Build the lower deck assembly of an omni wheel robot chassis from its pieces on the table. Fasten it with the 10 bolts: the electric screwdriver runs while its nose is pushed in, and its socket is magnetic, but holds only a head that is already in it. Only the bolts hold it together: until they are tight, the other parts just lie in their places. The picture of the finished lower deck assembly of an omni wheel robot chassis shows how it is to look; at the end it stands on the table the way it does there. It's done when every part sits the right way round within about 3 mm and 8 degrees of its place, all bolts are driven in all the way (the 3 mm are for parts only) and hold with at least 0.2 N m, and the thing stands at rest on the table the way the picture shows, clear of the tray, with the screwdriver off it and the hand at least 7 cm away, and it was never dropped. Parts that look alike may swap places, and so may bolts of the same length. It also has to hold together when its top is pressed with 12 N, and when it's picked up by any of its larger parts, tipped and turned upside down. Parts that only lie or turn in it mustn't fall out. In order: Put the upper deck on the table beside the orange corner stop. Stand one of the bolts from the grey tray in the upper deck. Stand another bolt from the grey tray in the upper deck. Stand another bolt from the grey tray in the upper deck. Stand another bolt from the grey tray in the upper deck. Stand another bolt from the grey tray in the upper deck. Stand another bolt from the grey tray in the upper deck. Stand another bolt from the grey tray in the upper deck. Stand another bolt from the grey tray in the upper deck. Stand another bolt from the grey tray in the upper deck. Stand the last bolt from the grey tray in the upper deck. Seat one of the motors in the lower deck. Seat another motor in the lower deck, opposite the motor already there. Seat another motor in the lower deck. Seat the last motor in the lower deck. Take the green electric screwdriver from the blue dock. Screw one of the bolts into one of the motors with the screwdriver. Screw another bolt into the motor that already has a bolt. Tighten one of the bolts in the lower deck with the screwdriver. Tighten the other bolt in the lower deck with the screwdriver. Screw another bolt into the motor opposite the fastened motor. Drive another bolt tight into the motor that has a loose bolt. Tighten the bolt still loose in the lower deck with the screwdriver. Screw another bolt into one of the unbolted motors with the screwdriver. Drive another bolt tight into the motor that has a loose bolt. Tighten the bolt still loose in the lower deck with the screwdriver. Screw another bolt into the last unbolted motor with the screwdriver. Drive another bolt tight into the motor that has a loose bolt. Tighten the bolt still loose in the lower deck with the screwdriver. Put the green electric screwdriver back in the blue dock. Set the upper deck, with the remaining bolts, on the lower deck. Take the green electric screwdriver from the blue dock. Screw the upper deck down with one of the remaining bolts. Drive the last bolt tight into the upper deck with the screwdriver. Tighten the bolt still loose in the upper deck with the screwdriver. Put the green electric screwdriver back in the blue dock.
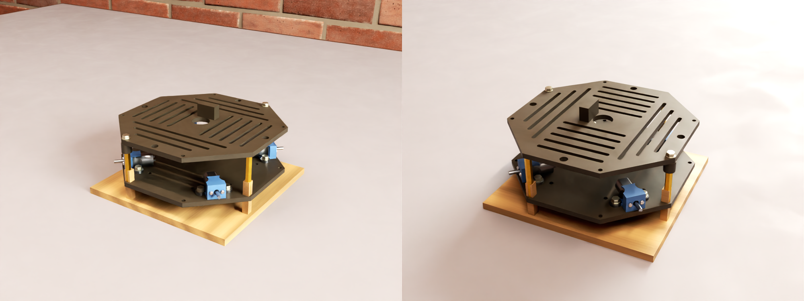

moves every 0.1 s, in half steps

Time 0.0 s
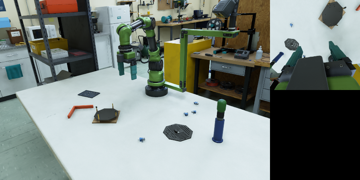C522 R485580491500600500437500577094e518520561

hold
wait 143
R503504496500500500460
R514516488500496500460
R526530475500488500460
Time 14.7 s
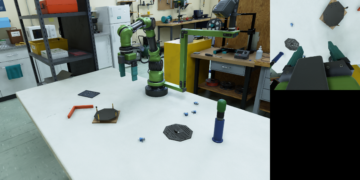C522 R486581490500600500436500577089e518520561

R540546461500476500460
R549556454500466500460
R555560451500458500466
R559562454500456500500
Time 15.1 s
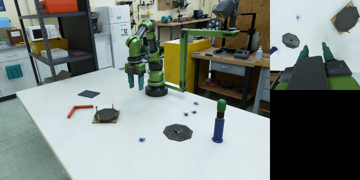C522 R497594479500600500417500556042e518523554

R561560456498456500500
R563558456498458500500
R563558456500458500500
R564558459500456500500
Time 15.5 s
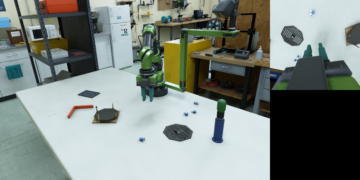C522 R511607470500600500404500527026e519528545

R566556465498456500500
R567554469498456500500
R571554470500458500500
R571556470500458500500
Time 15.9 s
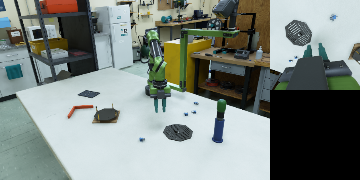C522 R526619462500600500400500494026e521534536

R574556474500458500500
R570554477498460500500
R559550482498470500500
R545544484498480500500
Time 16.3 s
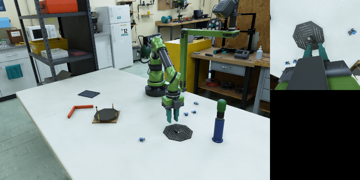C522 R538629458500600500404500471026e525541529

R527540492500490500500
R512534498
R504520499
hold
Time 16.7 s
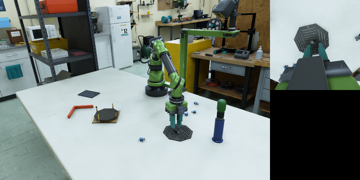C522 R542636457500600500406500466026e527545525

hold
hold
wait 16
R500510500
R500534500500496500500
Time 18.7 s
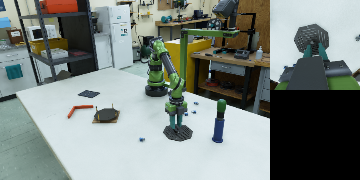C522 R542638457500600500406500466026e527545525

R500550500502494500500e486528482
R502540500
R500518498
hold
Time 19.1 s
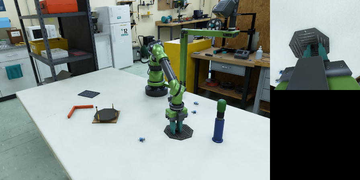C522 R542645457500600501407500464026e525549522

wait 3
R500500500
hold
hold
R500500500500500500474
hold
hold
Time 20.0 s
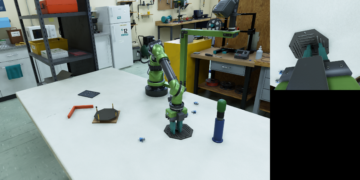C522 R542645457500600501407500464026e525549522

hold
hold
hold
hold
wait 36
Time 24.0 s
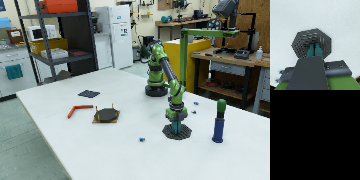C522 R542645457500600501407500464007e525549522

R500492500
R498470500
R494444499500502500500
R482422497498512500500
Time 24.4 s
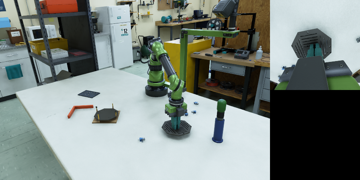C522 R542638457500600501406500465007e525547524

R464418497498522500500
R435438501498528500500
R413464504498532500500
R400484506498532500500
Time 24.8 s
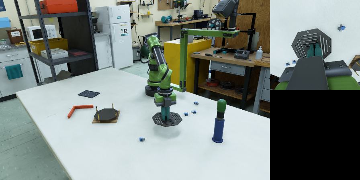C522 R529625457500600499401500484007e521540530

R396494506498532500500
R398498508498532500500
R402498510498532500500
R399498514496532499500
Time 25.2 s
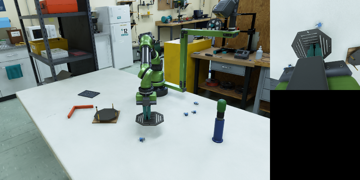C522 R504624459500600497401500511007e513539533

R398498520496530497500
R399500526498530498500
R403502531498532500500
R404502533498532500500
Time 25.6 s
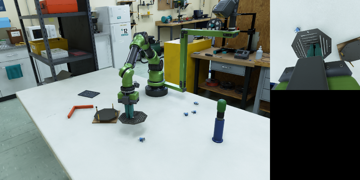C522 R483624466500600495406502534007e505538537

R404502537496532497500
R405500541496532497500
R407500545498530498500
R406500547498530498500
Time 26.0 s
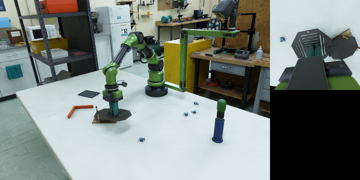C522 R462624475500600492416504554007e498538542

R408500552498532498500
R412498554498532498500
R415498559496530497500
R418498565496530497500
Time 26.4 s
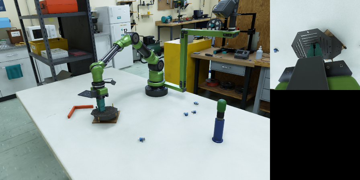C522 R443624488500600490431508572007e491538547

R424498568498532498500
R424500570498532498500
R425502572498530498500
R429502577499530496500
